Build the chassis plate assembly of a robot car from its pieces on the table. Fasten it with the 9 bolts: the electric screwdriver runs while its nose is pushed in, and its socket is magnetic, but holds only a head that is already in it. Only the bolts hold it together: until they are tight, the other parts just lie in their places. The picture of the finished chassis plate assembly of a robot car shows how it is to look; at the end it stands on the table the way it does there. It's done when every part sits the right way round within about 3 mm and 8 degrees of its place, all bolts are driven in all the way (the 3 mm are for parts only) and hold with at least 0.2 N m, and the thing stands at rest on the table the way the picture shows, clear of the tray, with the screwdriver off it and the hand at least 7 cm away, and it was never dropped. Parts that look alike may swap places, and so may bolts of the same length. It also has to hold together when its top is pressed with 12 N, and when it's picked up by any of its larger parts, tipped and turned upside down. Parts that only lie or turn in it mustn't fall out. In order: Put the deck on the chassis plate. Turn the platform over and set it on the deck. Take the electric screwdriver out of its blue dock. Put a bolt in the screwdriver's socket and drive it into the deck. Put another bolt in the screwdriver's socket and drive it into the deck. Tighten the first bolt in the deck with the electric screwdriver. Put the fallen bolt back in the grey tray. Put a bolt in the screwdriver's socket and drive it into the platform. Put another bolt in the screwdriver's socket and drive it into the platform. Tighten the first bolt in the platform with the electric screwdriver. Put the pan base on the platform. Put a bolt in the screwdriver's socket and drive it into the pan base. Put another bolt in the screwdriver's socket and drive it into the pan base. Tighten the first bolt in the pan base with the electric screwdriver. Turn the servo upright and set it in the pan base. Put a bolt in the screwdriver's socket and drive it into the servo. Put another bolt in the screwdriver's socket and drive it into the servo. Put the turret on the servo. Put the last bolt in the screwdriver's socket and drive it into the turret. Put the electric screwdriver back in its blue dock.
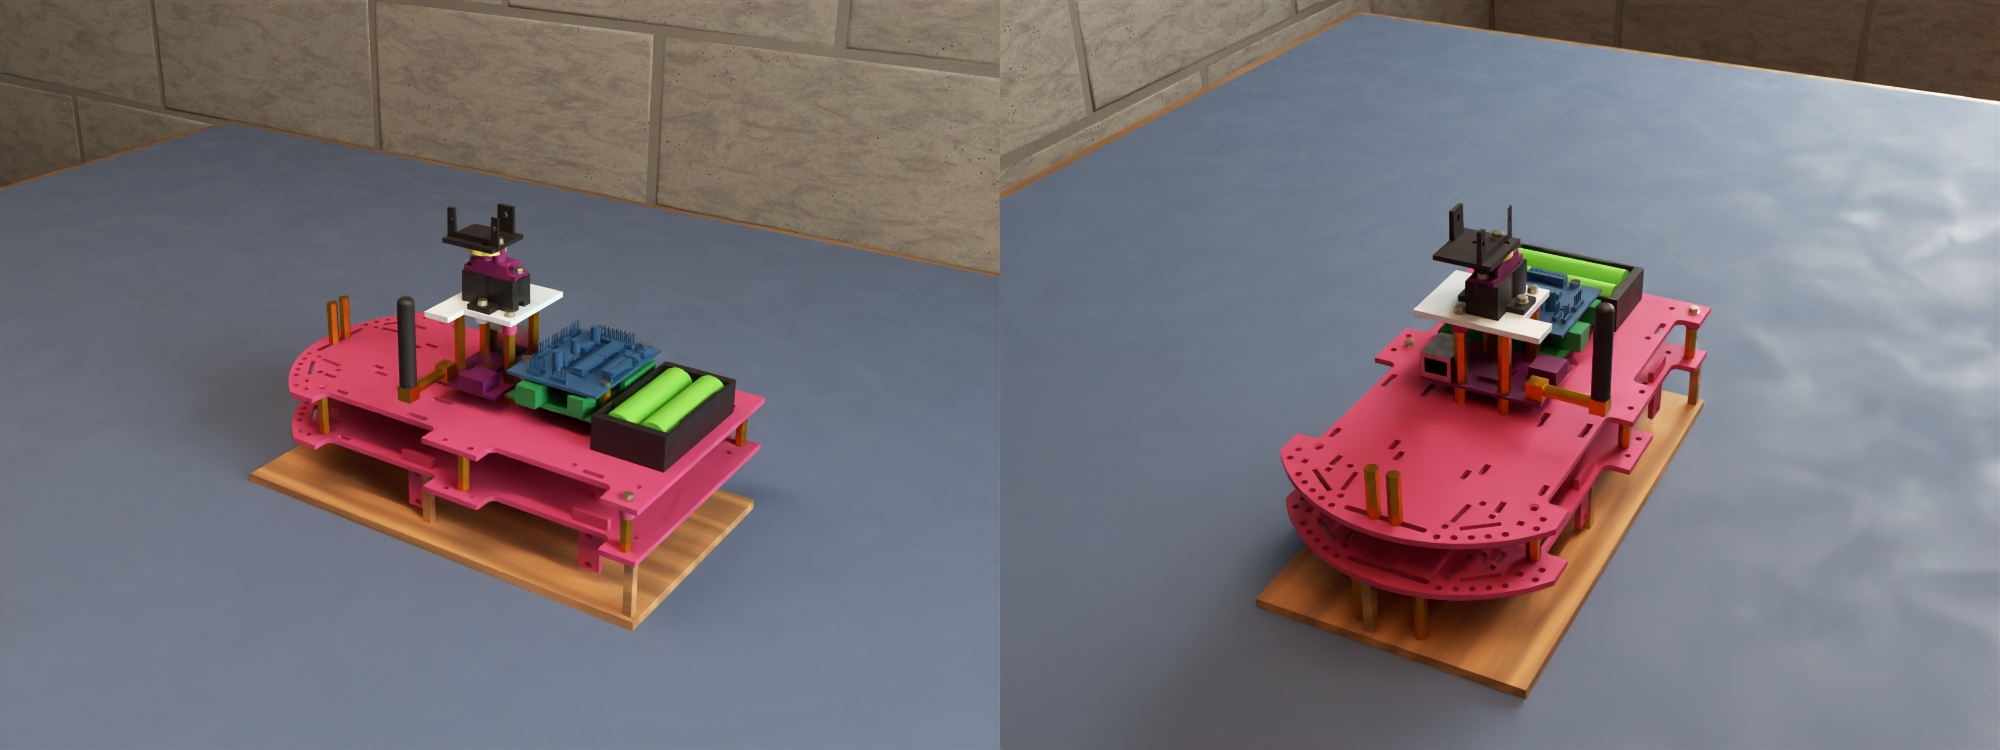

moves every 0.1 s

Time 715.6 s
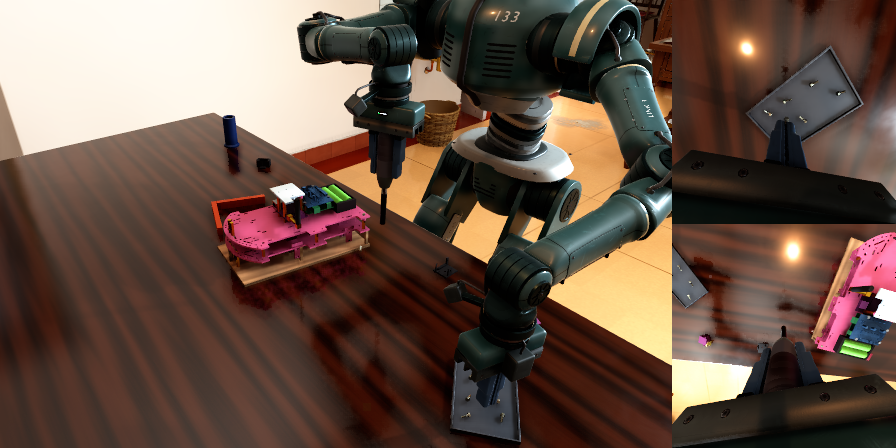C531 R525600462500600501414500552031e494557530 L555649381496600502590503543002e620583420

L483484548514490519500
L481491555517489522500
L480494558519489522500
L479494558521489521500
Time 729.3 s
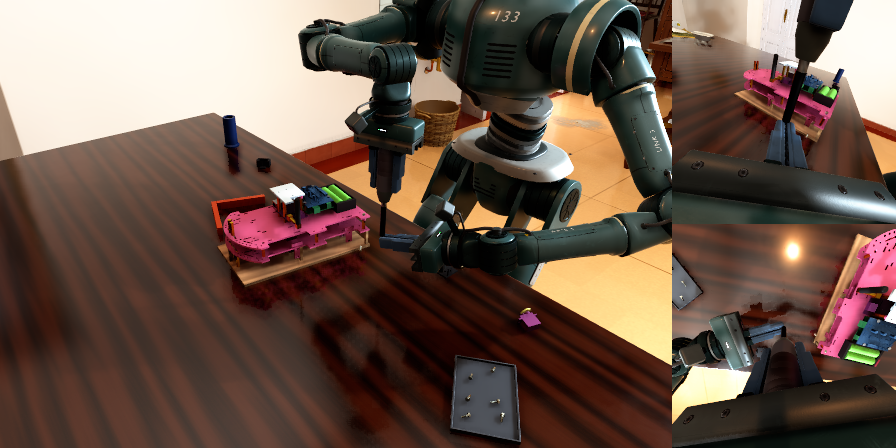C531 R525607461500600501414500552031e494560530 L524634461418523552554501584002e643610441

hold
hold
Re498494501
Le501503502
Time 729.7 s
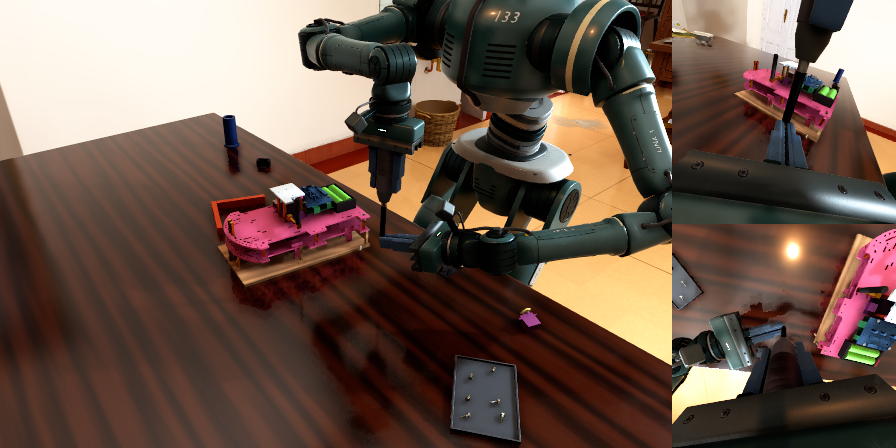C531 R525607461500600501414499551031e494559530 L524635461418523552553501585002e643610441

R501503500
hold
hold
R500501500
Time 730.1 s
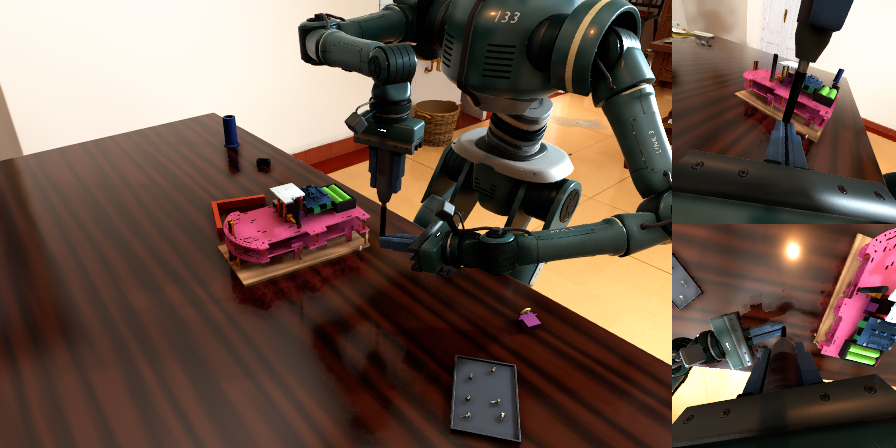C531 R525607461500600501414500552031e494557530 L524634461418523552554501584002e643610441

R501498500
hold
R501501500
hold
hold
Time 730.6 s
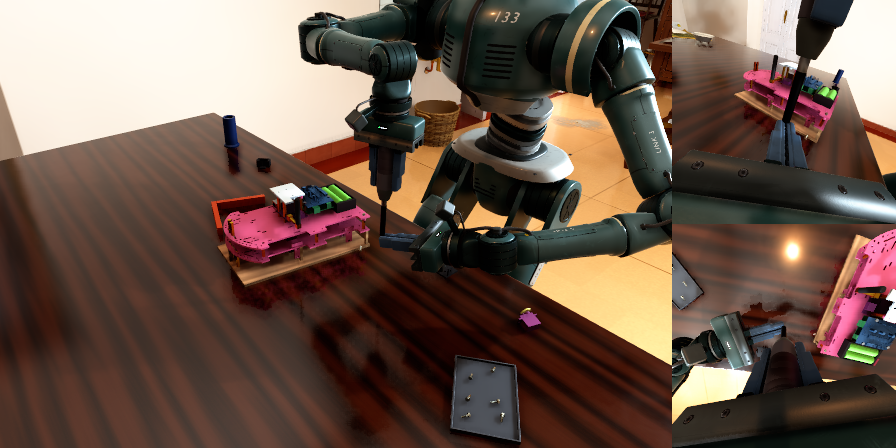C531 R525606461500600501414499552031e494556530 L524634461418523552553501585002e643610441

hold
hold
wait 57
L500499500500500500514
R501500500 L500499500500500500508
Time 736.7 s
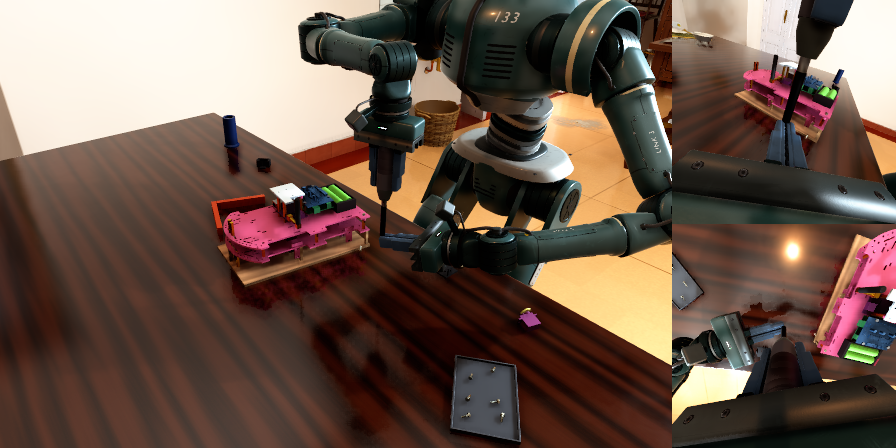C531 R525606461500600501414499552031e494556530 L524634461418523552553501585005e643610441

hold
R500499499
R500497499
R500494500
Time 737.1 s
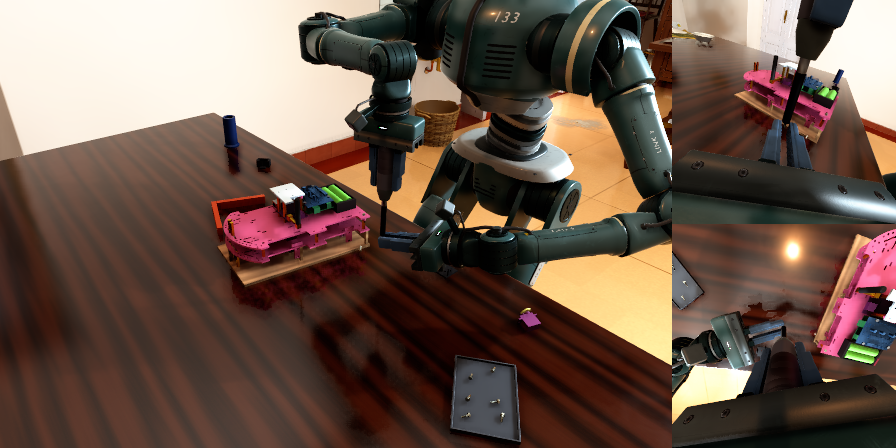C531 R525605461500600501414500552031e494556530 L524634461418523552553501585009e643610441

R500487501
R498477503 L503500499
R493468506 L504500498
R484463511 L503500498
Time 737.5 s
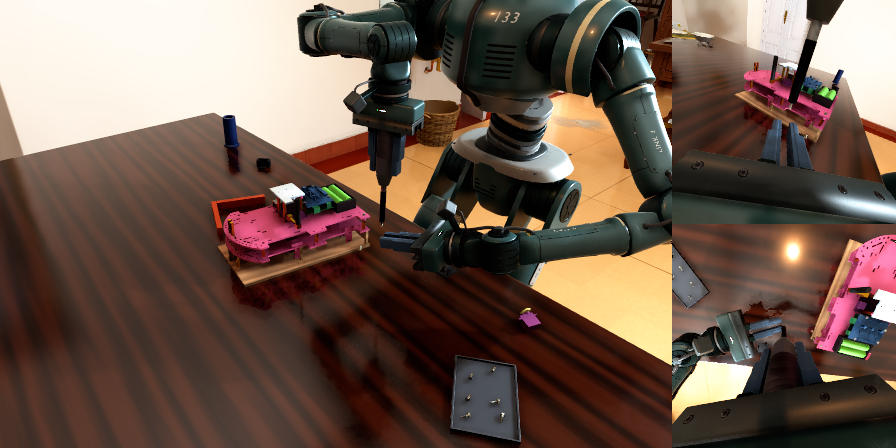C531 R524597462500600501414500552031e493552531 L525634460418523552553501585009e644610441

R473466517
R462477520e483486525
R456489521e482489529
R454495523
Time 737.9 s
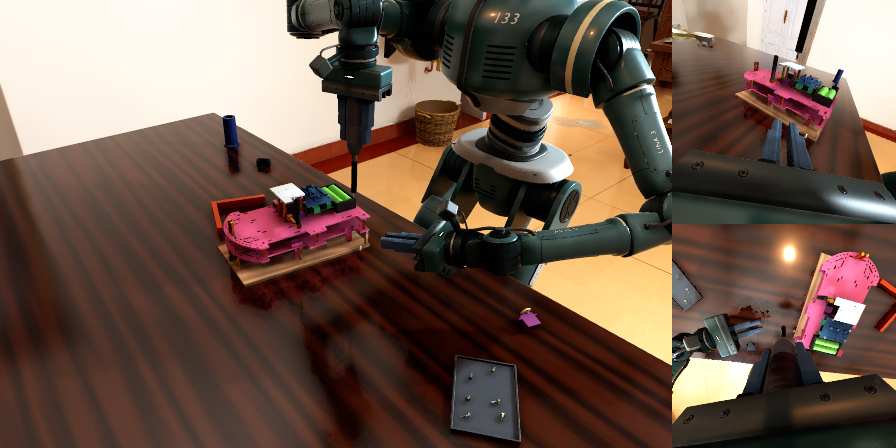C531 R509587470501600501414500552031e486546541 L525634460418523552553501585009e644610441

R456498526
R461499532
R465500537
R470500542
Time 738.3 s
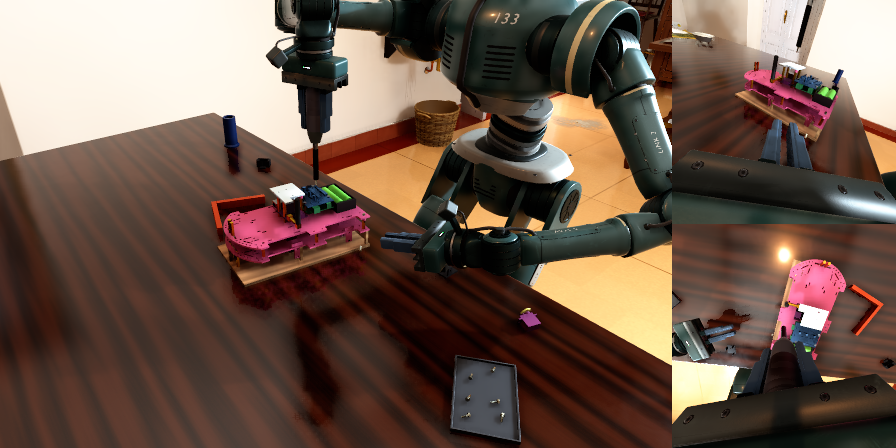C531 R492586483500600501414500552031e479547557 L525634460418523552553501585009e644610441

R474501544
R476504545
R477511542
R479523533
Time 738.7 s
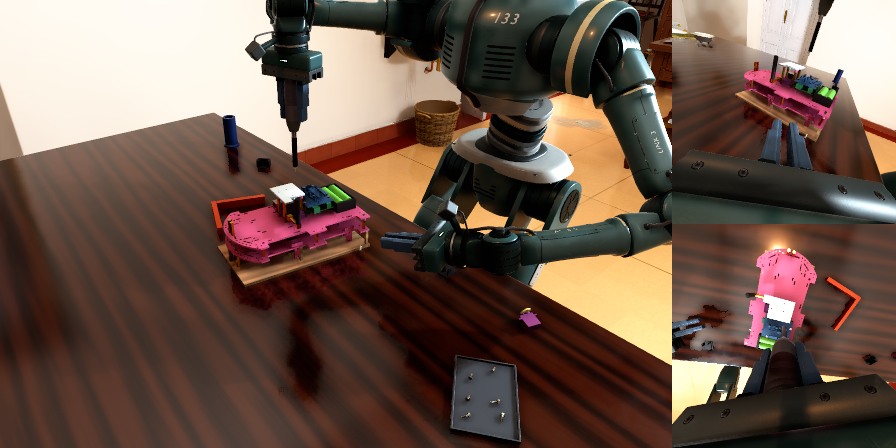C531 R481589502500600500414500552031e475550576 L525634460418523552553501585009e644610441

R483533523
R489534514
R494529508
R497520503
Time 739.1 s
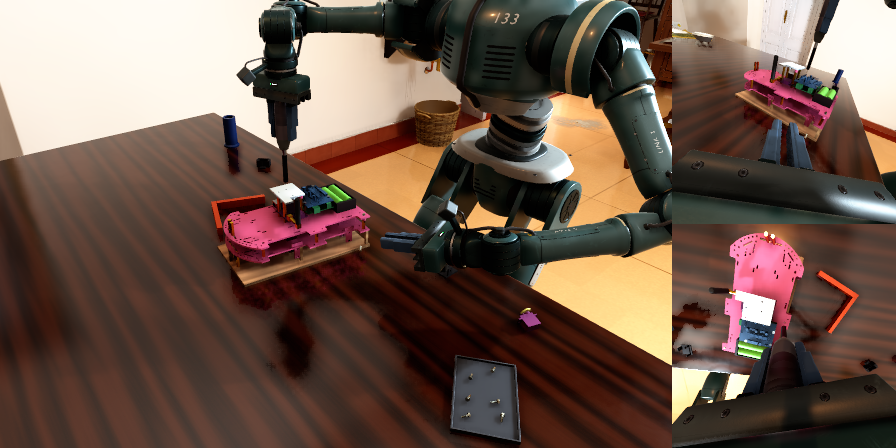C531 R475603509500600501414500552031e474556585 L525634460418523552553501585009e644610441

R499512501
R500506500
hold
hold
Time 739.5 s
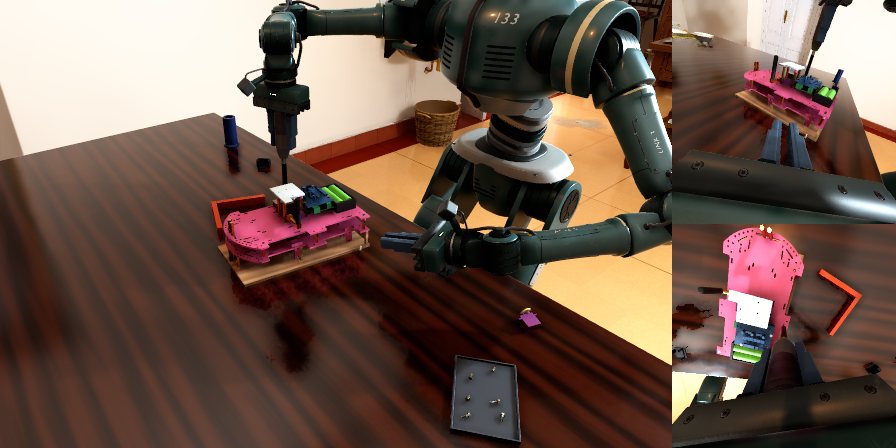C531 R475607510500600501414500552031e474558585 L525634460418523552553501585009e644610441

hold
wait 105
R500501500
R500504500
R501507500
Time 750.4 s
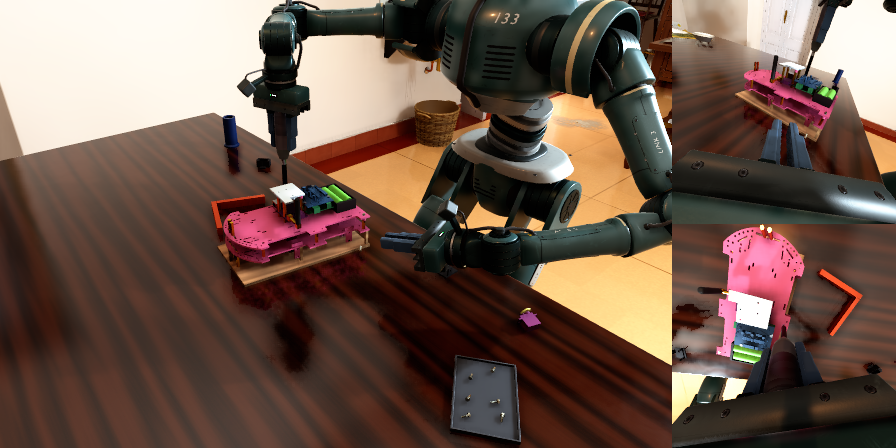C531 R475607509500600501414500552031e474558585 L525634460418523552553501585009e644610441

R501508500
R501505500
R500502500
R500501500
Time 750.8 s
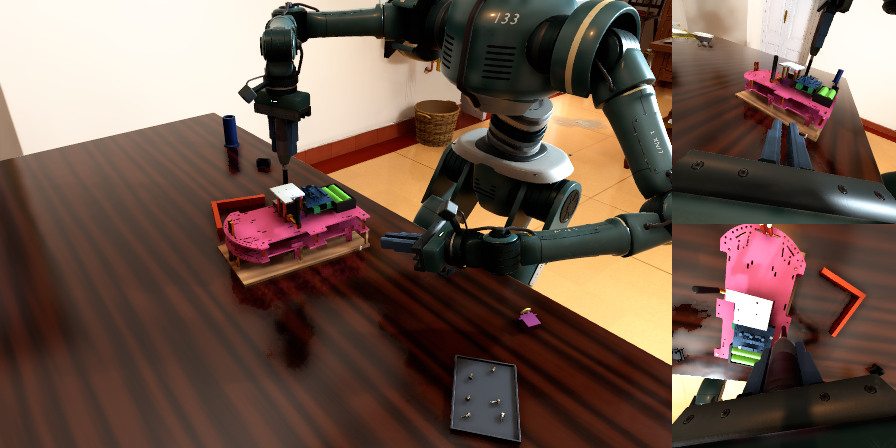C531 R475610509500600501414500552031e474559585 L525634460418523552553501585009e644610441

R500501500
R500501500
R500501500
R500501500
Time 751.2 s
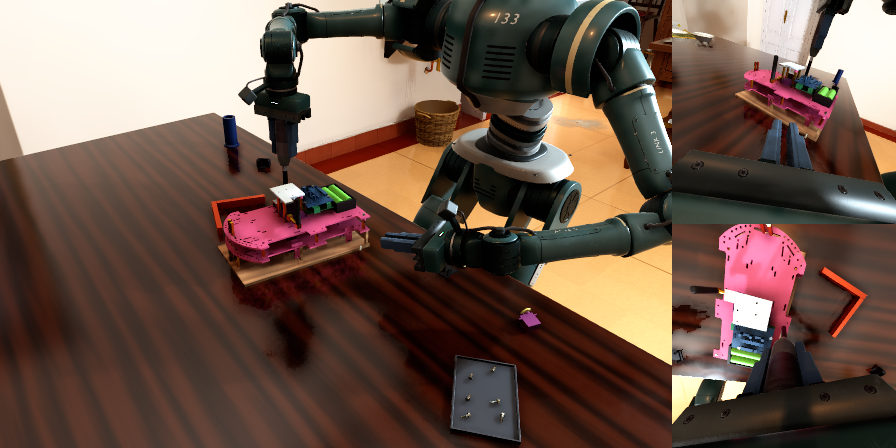C531 R475611509500600501414500552031e474560585 L525634460418523552553501585009e644610441

R500501500
R500501500
R500502500
hold
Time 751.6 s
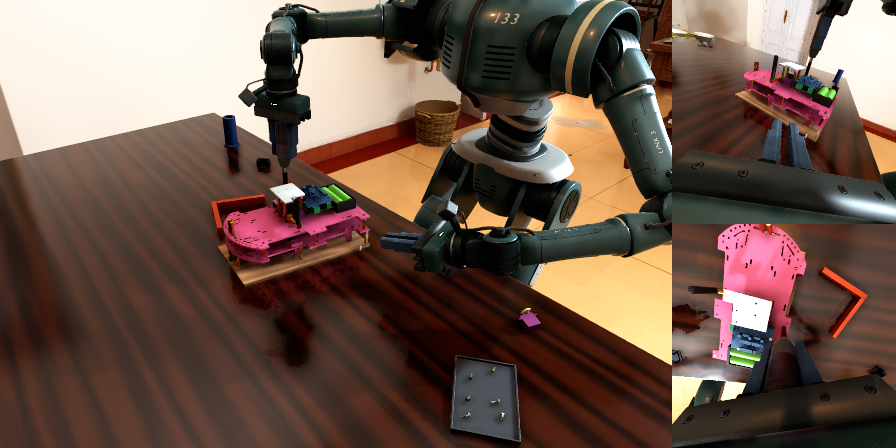C531 R475612509500600501414500552031e474560585 L525634460418523552553501585009e644610441

R500501500
R500501500
R500502500
hold
R500501500
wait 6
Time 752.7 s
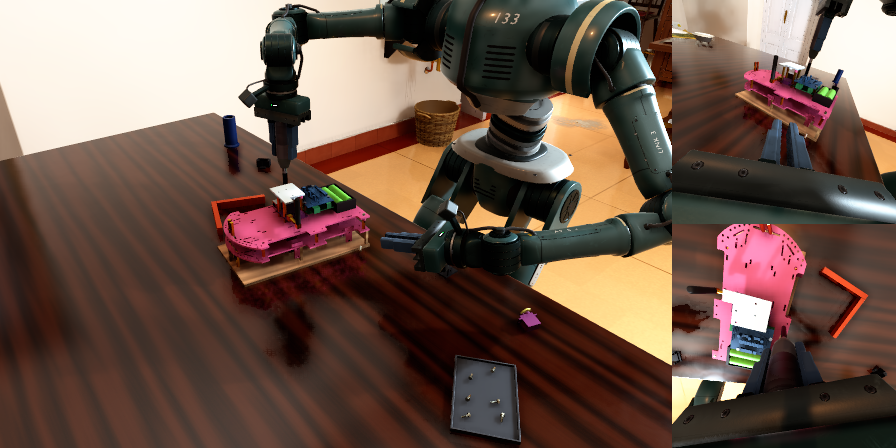C531 R475612509500600501414500552031e474560585 L525634460418523552553501585009e644610441

Re502520499
hold
hold
hold
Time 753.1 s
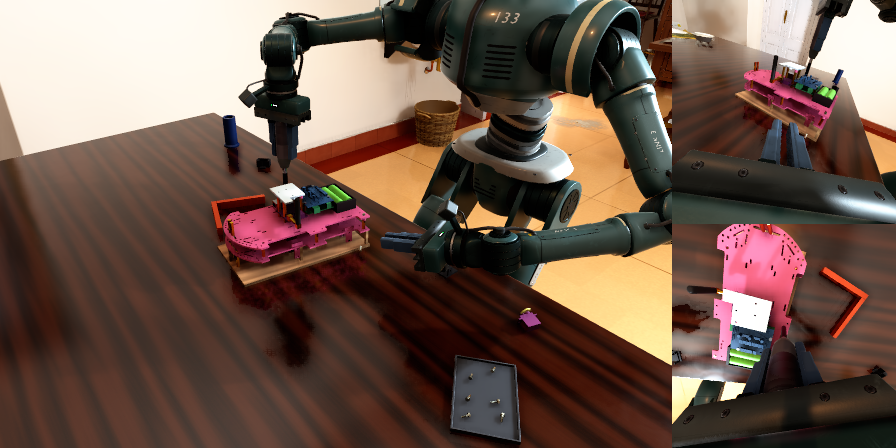C531 R475612509500600501414500552031e475565585 L525634460418523552553501585009e644610441

hold
R500501501
R501500502
hold
R501500502
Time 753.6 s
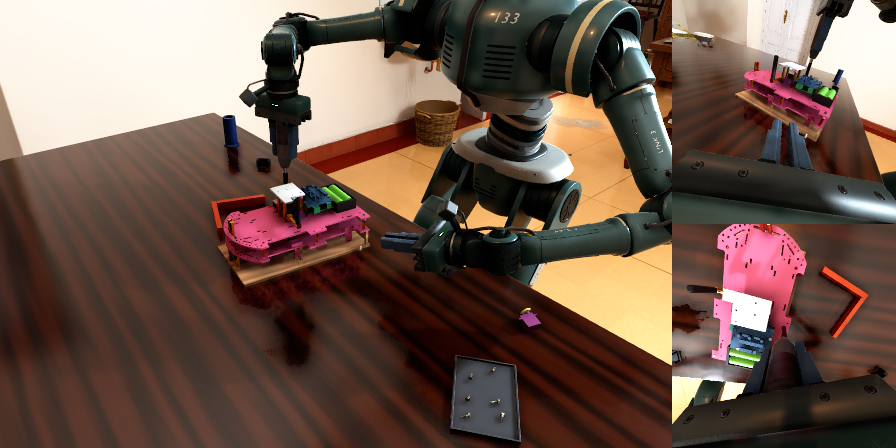C531 R476612510500600500414500552031e475565586 L525634460418523552553501585009e644610441

hold
R501500502
hold
hold
